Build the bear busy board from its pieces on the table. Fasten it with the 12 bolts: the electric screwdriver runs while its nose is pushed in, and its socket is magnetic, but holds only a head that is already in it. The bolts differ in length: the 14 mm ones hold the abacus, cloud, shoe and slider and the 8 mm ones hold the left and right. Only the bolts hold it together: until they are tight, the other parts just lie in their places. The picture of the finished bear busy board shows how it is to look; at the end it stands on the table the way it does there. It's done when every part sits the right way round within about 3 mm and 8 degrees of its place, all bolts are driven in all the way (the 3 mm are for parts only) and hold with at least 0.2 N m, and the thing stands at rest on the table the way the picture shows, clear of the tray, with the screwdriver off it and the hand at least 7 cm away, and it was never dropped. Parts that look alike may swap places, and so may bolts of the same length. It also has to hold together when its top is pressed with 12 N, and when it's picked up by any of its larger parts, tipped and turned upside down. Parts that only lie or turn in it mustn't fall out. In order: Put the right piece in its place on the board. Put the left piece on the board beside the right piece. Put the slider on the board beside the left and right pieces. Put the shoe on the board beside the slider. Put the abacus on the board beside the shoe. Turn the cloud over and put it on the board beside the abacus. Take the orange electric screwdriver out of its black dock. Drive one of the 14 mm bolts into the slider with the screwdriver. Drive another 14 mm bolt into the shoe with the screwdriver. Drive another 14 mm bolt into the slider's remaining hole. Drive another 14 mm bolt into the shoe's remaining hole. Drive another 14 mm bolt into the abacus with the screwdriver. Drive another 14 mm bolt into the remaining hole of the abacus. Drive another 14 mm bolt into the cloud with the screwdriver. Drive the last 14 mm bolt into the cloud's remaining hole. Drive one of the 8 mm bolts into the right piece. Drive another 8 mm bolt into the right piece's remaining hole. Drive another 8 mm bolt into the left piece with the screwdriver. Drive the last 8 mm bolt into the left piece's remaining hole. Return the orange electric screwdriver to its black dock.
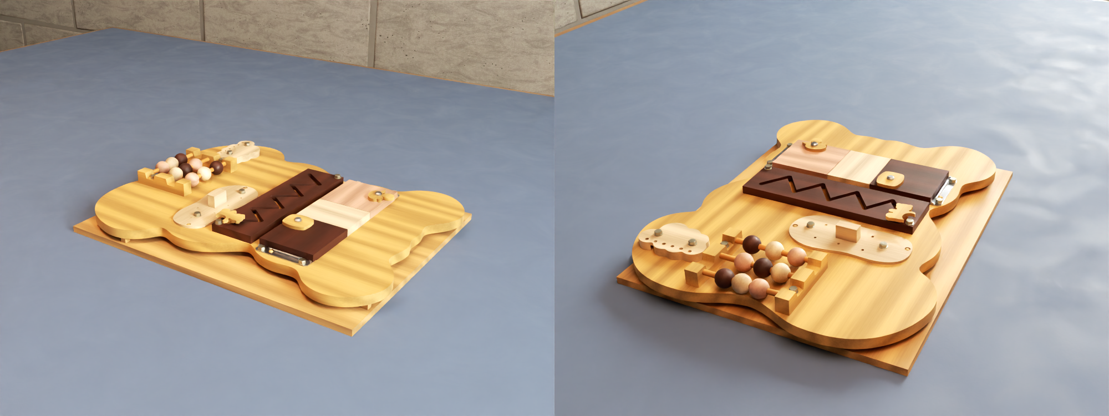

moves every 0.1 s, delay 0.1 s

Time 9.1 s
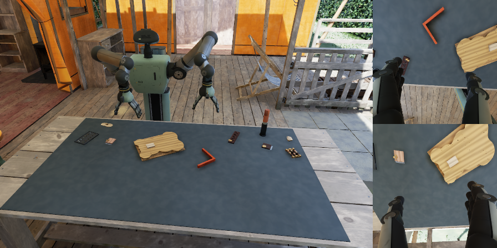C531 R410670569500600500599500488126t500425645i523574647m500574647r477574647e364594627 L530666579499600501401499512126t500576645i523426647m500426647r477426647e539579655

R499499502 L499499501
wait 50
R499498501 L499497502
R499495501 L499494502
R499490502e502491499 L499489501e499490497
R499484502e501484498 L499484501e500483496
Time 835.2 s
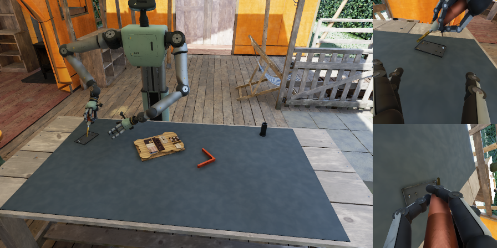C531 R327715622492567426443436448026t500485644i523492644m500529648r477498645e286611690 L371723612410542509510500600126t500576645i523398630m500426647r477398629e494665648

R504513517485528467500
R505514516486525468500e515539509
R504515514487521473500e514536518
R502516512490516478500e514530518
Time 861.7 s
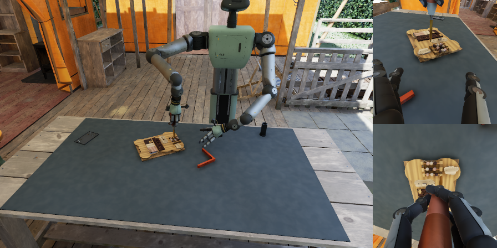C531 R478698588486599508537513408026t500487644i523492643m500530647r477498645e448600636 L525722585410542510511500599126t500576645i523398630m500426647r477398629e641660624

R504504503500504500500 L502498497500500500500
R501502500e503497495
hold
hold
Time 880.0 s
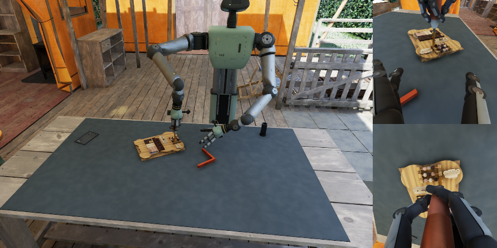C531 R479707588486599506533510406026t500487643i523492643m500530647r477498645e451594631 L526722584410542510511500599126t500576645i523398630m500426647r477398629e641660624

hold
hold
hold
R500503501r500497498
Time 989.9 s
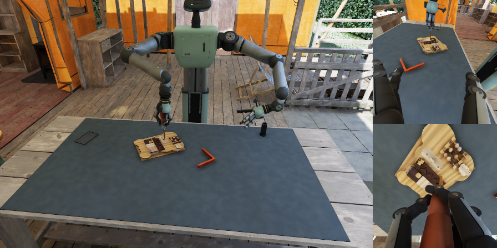C531 R465695583487599492597511477025t500487643i523491643m500530647r477497645e417590615 L582688585407537508508500600126t500576645i523398630m500426647r477398629e649617646

R534499498499486500500i500499499 L454518500499500503500
R526503499500489500500 L456517500499500502500
R518506500500492500500 L455517500500499502500
R511507500499496500500 L454518501500499502500
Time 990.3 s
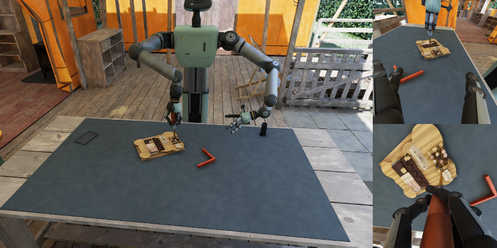C531 R479696582488599489599512497025t500487643i523491643m500530647r477497645e428589610 L562696584406533508508500600126t500576645i523398630m500426647r477398629e642628643

R505506501499498499500 L456517500500500502500
R502504502 L458516499500500503500
R499502502 L456517499500499503500
L453519498500499502500
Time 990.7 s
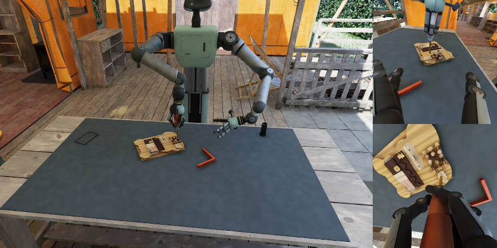C531 R482699582489599488599511500025t500487643i523491643m500530647r477497645e429591609 L543704584404528508508500600126t500576645i523398630m500426647r477398629e632638639

R499498501500500500500 L452518498500500502500
L455517499500500502500
R500498501 L455518499500499502500
L455519499500499502500
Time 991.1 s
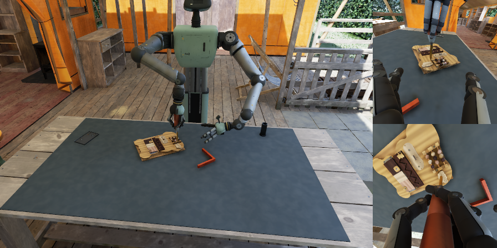C531 R481699582489599488599512500025t500487643i523491643m500530647r477497645e429591609 L522713582403524508508500600126t500576645i523398630m500426647r477398629e617647634

L460516500500500502500
L469512500499500502500
L480509501
L487506503
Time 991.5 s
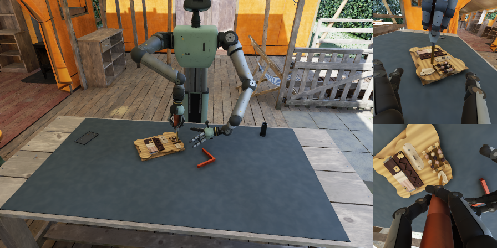C531 R481699582489599488599511500025t500487643i523491643m500530647r477497645e429591609 L506720582403521508508500600126t500576645i523398630m500426647r477398629e603652631

L493502503
hold
L500499501
hold
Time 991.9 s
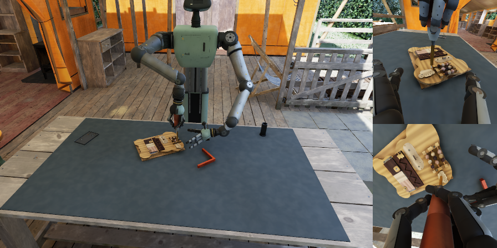C531 R481699582489599488599511500025t500487643i523491643m500530647r477497645e429591609 L504721583403521508508500600126t500576645i523398630m500426647r477398629e602653631

hold
hold
hold
hold
hold
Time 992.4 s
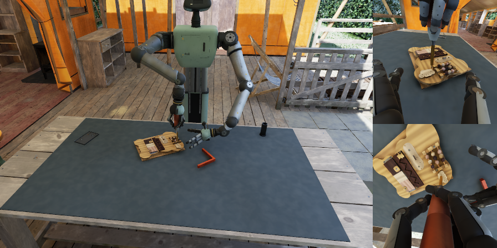C531 R481699582489599488599511500025t500487643i523491643m500530647r477497645e429591609 L504721583403521508508500600126t500576645i523398630m500426647r477398629e602653631

hold
hold
hold
hold
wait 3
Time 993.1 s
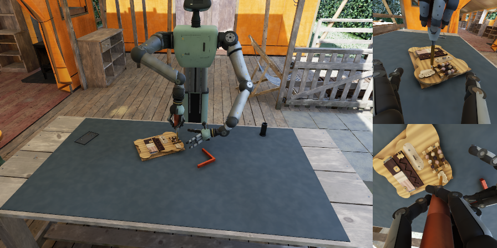C531 R481699582489599488599511500025t500487643i523491643m500530647r477497645e429591609 L504721583403521508508500600126t500576645i523398630m500426647r477398629e602653631

hold
hold
hold
hold
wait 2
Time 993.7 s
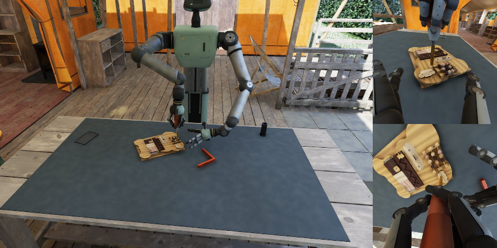C531 R481699582489599488599511500025t500487643i523491643m500530647r477497645e429591609 L504721583403521508508500600126t500576645i523398630m500426647r477398629e602653631

hold
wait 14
Rr500496498
hold
hold
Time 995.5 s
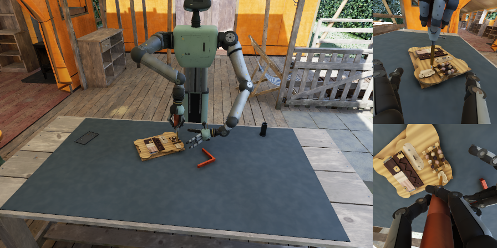C531 R481699582489599488599511500025t500487643i523491643m500530647r477497645e429591609 L504721583403521508508500600126t500576645i523398630m500426647r477398629e602653631

hold
Rr500497499
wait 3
Rr500496498
hold
hold
R502501501500500503500r500497498
R506504500500500507500
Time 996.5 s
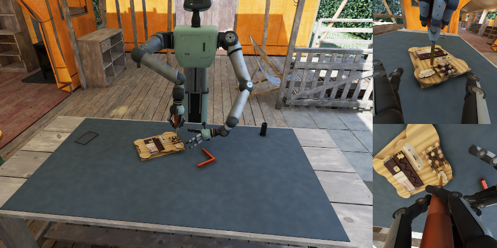C531 R482700582487598488599513500025t500487643i523491643m500530647r477497645e431591609 L504721583403521508508500600126t500576645i523398630m500426647r477398629e602653631

R510506500501500509500
R511506500500500509500r500497499
R508504501500500506500
R503502501
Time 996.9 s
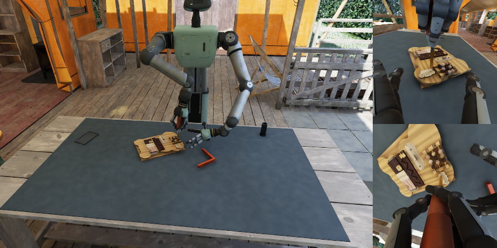C531 R486703581475596489597525500025t500487643i523491643m500530647r477497645e445594606 L504721583403521508508500600126t500576645i523398630m500426647r477398629e602653631

R499502501
R499502501499500500500
R501500501
R502500502
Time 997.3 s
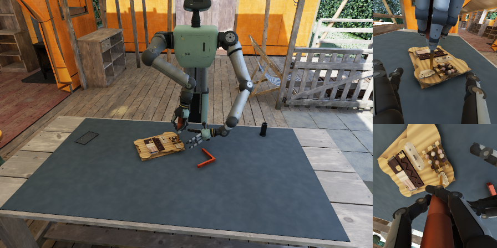C531 R486704581474596488597526500025t500487643i523491643m500530647r477497645e446595606 L504721583403521508508500600126t500576645i523398630m500426647r477398629e602653631

R502499501
hold
hold
R499497501
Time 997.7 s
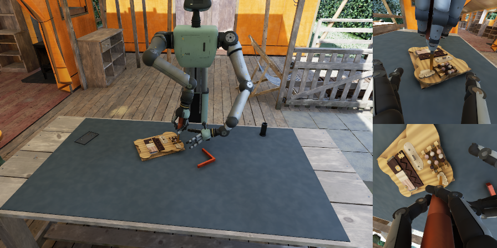C531 R486704581474596488597526500025t500487643i523491643m500530647r477497645e446595606 L504721583403521508508500600126t500576645i523398630m500426647r477398629e602653631

R496497501500500497500e493496501
R492498501500500494500 Le497497497
R488499502500500492500
R486499502500500490500 L499500502
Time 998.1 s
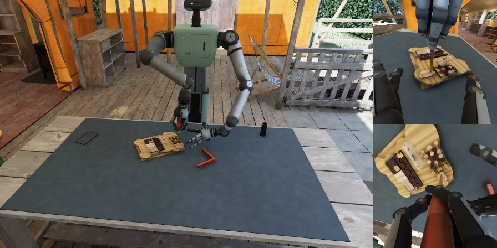C531 R484704581481598488598519499025t500487643i523491643m500530647r477497645e438594607 L504721583403521508508500600126t500576645i523398630m500426647r477398629e602652631

R490499501500500492500
R496499501
R500498501r500497499
hold
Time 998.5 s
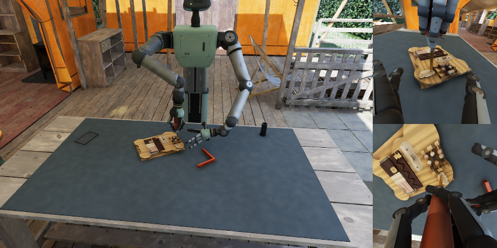C531 R481704581488599488599512499025t500487643i523491643m500530647r477497645e431594609 L504721583403521508508500600126t500576645i523398630m500426647r477398629e602652631

hold
hold
hold
hold
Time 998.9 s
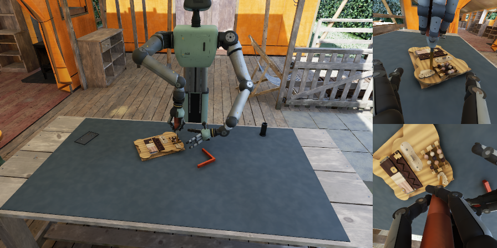C531 R481704581488599488599512499025t500487643i523491643m500530647r477498645e431594609 L504721583403521508508500600126t500576645i523398630m500426647r477398629e602652631

hold
hold
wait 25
R500499501
R500500501
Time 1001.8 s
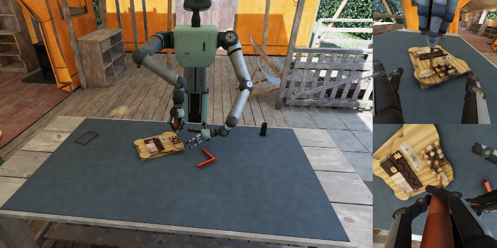C531 R481704581488599488599512499025t500487643i523491643m500530647r477498645e431594609 L504721583403521508508500600126t500576645i523398630m500426647r477398629e602652631

hold
hold
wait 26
R500500501
R500502501
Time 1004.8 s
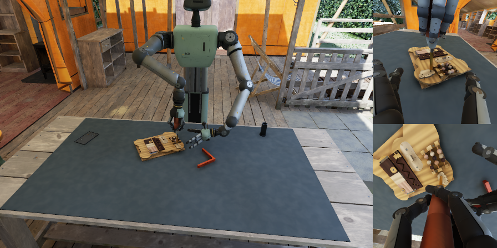C531 R481705581488599489599512499025t500487643i523491643m500530647r477498645e431594609 L504721583403521508508500600126t500576645i523398630m500426647r477398629e602652631

R500504502r500496498
R500504501
R500504501
R499505502i500500501
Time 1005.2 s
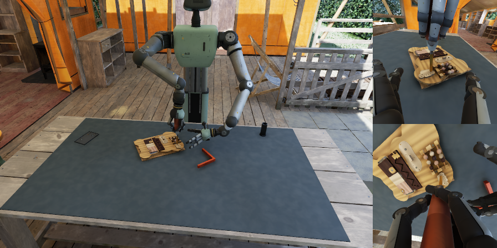C531 R481706581488599488599512499025t500487643i523491643m500530647r477497645e432595609 L504721583403521508508500600126t500576645i523398630m500426647r477398629e602652631

Rr500497499
hold
Ri500499499
R500503502
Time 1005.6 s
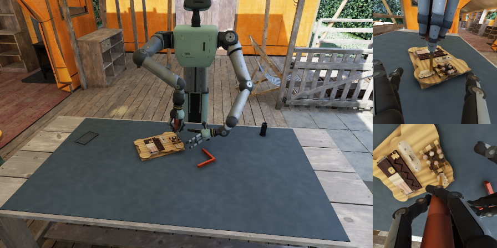C531 R481707581488599488599512500025t500487643i523491644m500530647r477498645e431596609 L504721583403521508508500600126t500576645i523398630m500426647r477398629e602652631

R500504502
hold
Ri500501500
hold
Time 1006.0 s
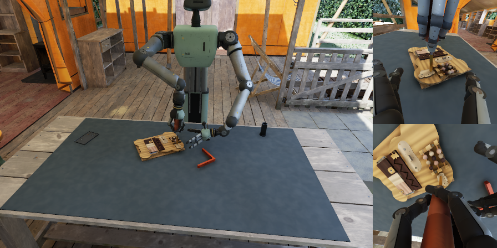C531 R481707581488599488599512499025t500487643i523491643m500530647r477498645e432596609 L504721583403521508508500600126t500576645i523398630m500426647r477398629e602652631

R499504502
hold
Rr500496498
hold
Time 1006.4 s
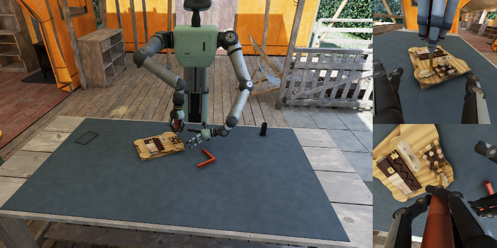C531 R481707581488599488599512500025t500487643i523491642m500530647r477498645e432596609 L504721583403521508508500600126t500576645i523398630m500426647r477398629e602652631

hold
R499504502
hold
Rr500497499
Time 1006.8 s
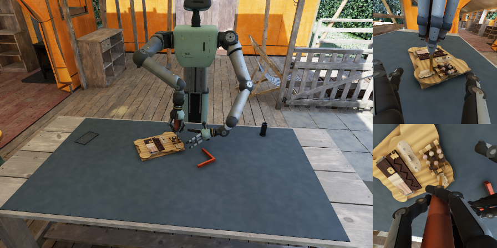C531 R481708581488599488599512500025t500487643i523491642m500530647r477497645e432596609 L504721583403521508508500600126t500576645i523398630m500426647r477398629e602652631

hold
R500504502
Rr500496498
Ri500501501
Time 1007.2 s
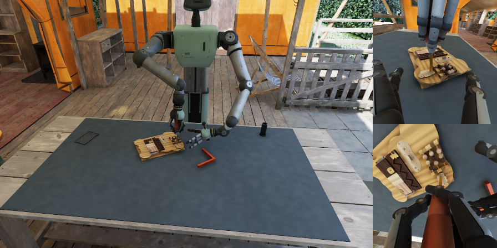C531 R482708581488599488599512500025t500487643i523491642m500530647r477498645e432596609 L504721583403521508508500600126t500576645i523398630m500426647r477398629e602652631

hold
hold
R499504502
Rr500497499
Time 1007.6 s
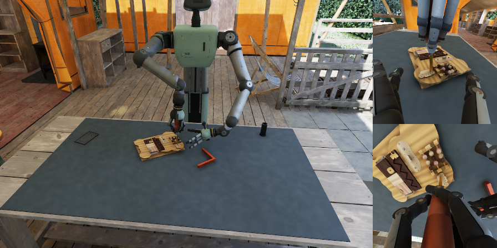C531 R482708581488599488599512500025t500487643i523491643m500530647r477497645e432596609 L504721583403521508508500600126t500576645i523398630m500426647r477398629e602652631

hold
hold
Rr500496498
R499504502
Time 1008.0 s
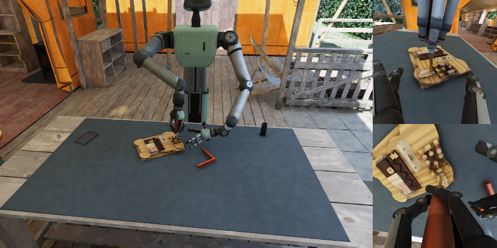C531 R482708581488599488599512500025t500487643i523491643m500530647r477498645e432597609 L504721583403521508508500600126t500576645i523398630m500426647r477398629e602652631

hold
hold
Rr500497499
hold
